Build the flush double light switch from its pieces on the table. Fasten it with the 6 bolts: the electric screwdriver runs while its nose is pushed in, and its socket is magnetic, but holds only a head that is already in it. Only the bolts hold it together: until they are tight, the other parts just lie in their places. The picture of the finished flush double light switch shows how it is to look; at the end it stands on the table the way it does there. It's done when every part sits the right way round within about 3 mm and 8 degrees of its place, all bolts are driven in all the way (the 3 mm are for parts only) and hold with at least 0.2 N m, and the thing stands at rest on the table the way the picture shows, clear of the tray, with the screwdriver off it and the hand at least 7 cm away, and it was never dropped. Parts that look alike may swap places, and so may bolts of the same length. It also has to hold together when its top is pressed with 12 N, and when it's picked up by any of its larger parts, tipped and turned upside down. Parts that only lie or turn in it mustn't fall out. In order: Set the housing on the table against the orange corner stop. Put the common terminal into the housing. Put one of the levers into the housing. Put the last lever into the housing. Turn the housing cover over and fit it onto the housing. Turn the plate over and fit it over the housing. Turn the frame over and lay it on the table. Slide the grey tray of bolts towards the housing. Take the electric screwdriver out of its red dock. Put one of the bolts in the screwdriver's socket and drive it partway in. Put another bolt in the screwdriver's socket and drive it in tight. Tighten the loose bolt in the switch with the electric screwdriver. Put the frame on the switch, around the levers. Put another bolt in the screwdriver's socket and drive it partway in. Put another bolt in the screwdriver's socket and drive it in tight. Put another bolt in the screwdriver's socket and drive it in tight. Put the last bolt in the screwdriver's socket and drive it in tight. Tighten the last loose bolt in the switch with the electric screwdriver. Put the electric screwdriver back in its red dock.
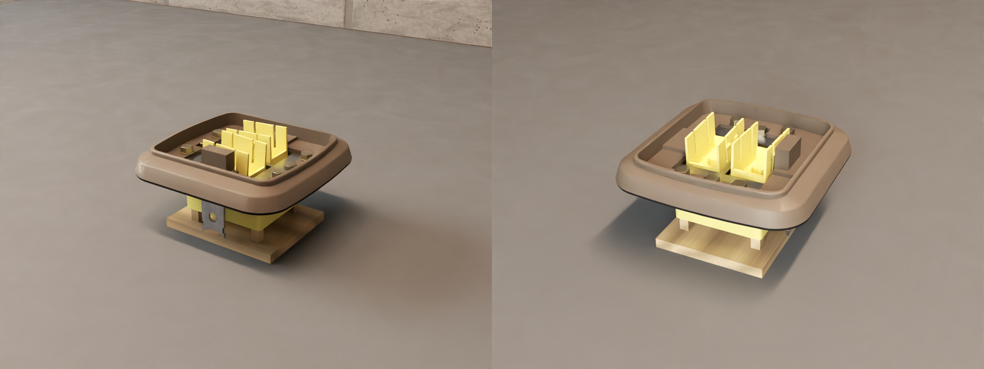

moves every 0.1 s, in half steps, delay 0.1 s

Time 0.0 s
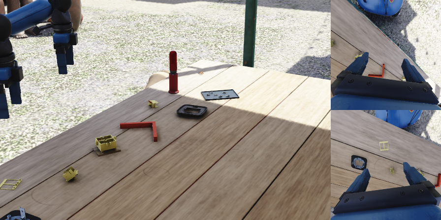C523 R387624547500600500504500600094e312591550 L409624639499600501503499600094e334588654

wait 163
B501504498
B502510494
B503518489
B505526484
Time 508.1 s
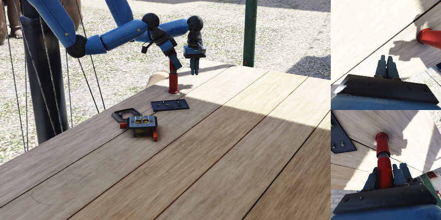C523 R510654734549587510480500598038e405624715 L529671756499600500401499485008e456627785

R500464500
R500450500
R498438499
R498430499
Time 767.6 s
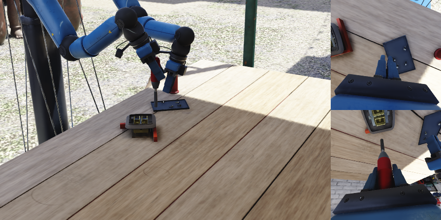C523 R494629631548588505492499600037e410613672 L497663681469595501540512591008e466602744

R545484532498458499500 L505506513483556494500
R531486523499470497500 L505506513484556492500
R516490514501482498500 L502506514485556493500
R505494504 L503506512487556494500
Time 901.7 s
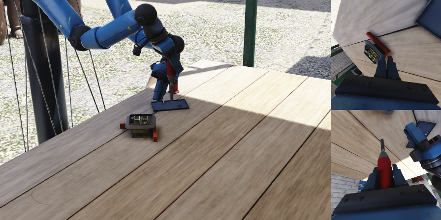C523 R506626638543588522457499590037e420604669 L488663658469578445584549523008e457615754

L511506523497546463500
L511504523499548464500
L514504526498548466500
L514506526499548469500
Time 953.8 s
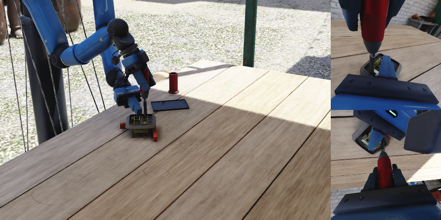C523 R482642636545587481541499591037e395626687 L472663630544527414411500455000e431622755

hold
R499504502
R500506500
hold
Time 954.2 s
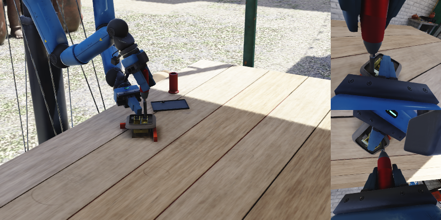C523 R482642636545587480541499591037e395626687 L472663630544527414411500455000e431622755

hold
hold
hold
L500500500
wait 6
R500506500
R499508502
hold
R500508500
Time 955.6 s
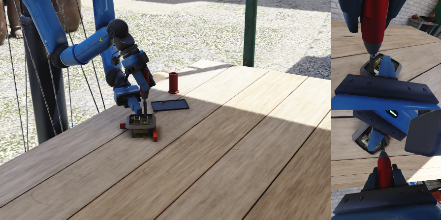C523 R481643636545587480541499591037e395626687 L472663630544527414411500455000e431622755

R500508500
R500510500
hold
R500510500
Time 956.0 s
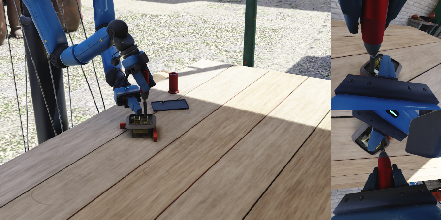C523 R482643636545587481541499591037e395626687 L472663630544527414411500455000e431622755

R500510500
R499510502
R499510502
R500512500
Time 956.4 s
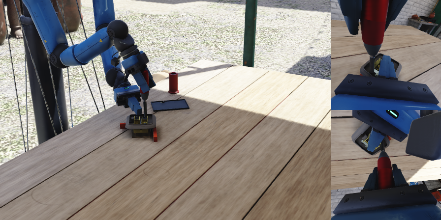C523 R481643636546587480541499591037e395626688 L472663630544527414411500455000e431622755

hold
R500510500 L500504500
R500512500 L498506499
L498510499
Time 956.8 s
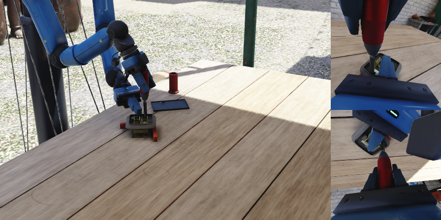C523 R482644636545587480541499591037e395626688 L472663630544527414411500455000e431622755

L498512499
R500512500 L498512499
L498512499
L499512497
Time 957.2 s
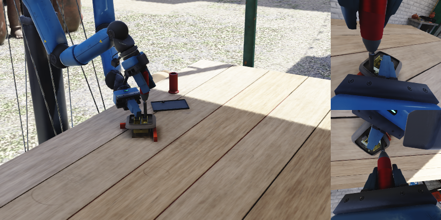C523 R481644636546587480541499591037e395626688 L472665630544527414411500454000e431622754

L501514498
L500516500
hold
L501516498
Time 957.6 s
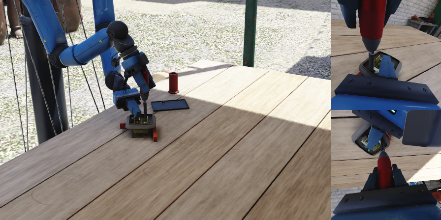C523 R481644636546587480541500591037e395626688 L472665630544526414411500454000e432621753

hold
hold
hold
R501510498
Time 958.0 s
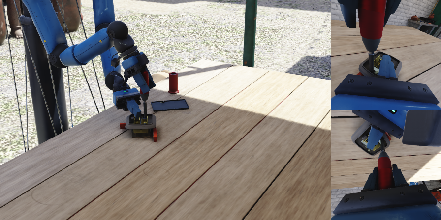C523 R481644636546587480541500591037e395627688 L472665630544525414411500454000e432621753

R501508498
hold
R499506497
R501504498
R501504498
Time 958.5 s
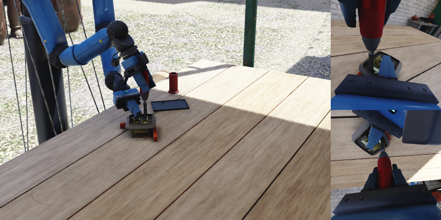C523 R481644636546587480541499591037e395626688 L472665630544525414411500454000e432621753

R501504498
hold
hold
hold
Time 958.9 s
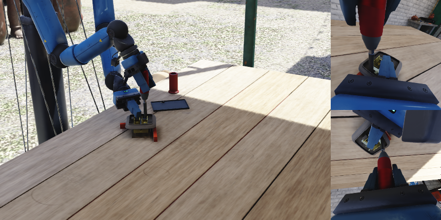C523 R481643636546587480541499591037e395626688 L472666630544525414411500454000e432621753

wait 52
R502504501502498501500
R502502501502496501500
R502498501504496502500
R500494500504496502500
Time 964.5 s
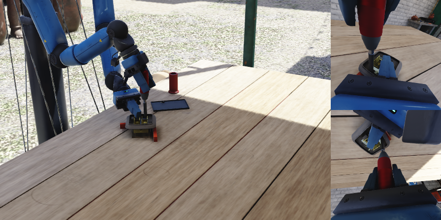C523 R482643636546587481539500592037e395626688 L471666630544525414411500454000e432621753

R502490501504496502500
R502486501
R500486500
R502486496
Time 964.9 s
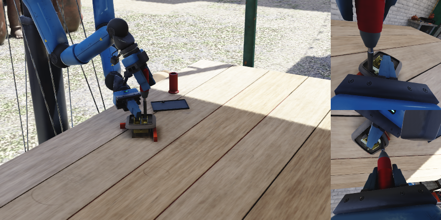C523 R482641637545587483537499593037e396626687 L471666630544525414411500454000e432621753

R502490496
R501494498
hold
R501498498
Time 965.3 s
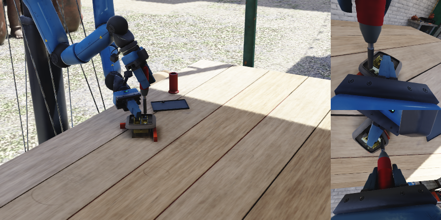C523 R482640637546587483537499593037e397625686 L471666630544525414411500454000e431621753

hold
hold
hold
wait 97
R501494498 L499512502
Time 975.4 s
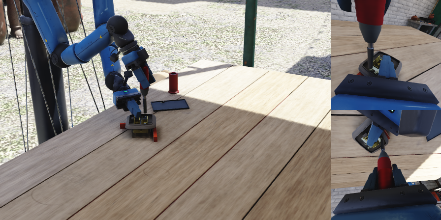C523 R482640637546587483537499593037e397625686 L472665630544525414411500454000e432621753

R503486499500498500500 L499508502
R509478500500490500500 L500498500
R517474501500482500500 L500486500504500502500
R532472502500470500500 L502476505505498503500
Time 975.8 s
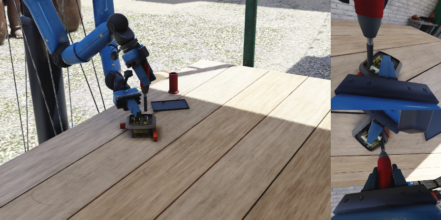C523 R483636637546587485532499595037e399624684 L472665630544527414411500454000e431622755

R546470506498456499500 L506474516506498505500
R551474508498450499500 L511480529511496510500
R552478506500448500500 L514488542516492514514
R552478506500446500500 L519498559524490520500
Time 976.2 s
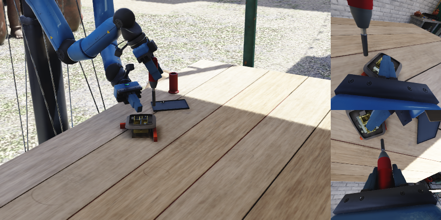C523 R492632637549587498504499600037e406619679 L473661633544534417412499453000e431624759

R550478506498446499500 L524508577531488528500
R542480504498454499500 L524514591538484533500
R533482504498464499500 L528516601541482535500
R519488502498478499500 L529518604543482535500
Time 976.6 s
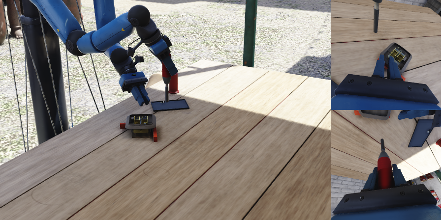C523 R504627638545587519462500592037e418606670 L478662652541564435419493442014e432628768

R509494500500490500500 L529522604544482538500
L531526605544482538500
L532528603545482536500
L531530605545480536500
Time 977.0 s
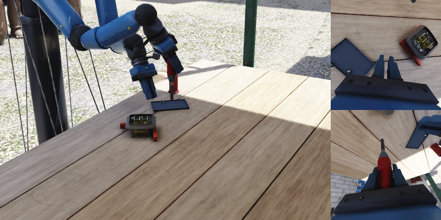C523 R506626639543587522455500589037e420604669 L484667675525590464429492430014e437627768

L528530606544480534500
L525528593538484528500
L521522569528488522500
L513516543520492514500
